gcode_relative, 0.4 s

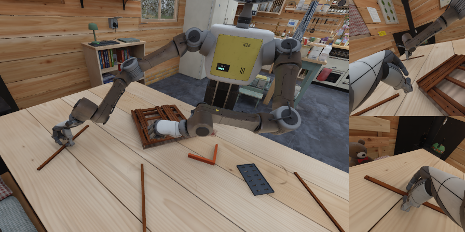R 672 -691 12, 28 2 -96, 6 -100 0, 9, tips 17 33 122, 18 69 123, 7 47 80, -11 43 71. L 554 -274 120, -19 -47 -86, -37 85 -38, 0, tips 18 -39 122, 19 -63 124, 6 -47 80, -11 -44 71. Base. Camera 1054 -83 605, -80 -18 -57, -28 96 9

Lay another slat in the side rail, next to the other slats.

T1 G91 G1 X-0.2 Y0.2 Z-7.3 A0.0 B0.0 C0.0 S9.0
T2 G91 G1 X0.0 Y0.0 Z0.0 A0.0 B0.0 C0.0 S0.0
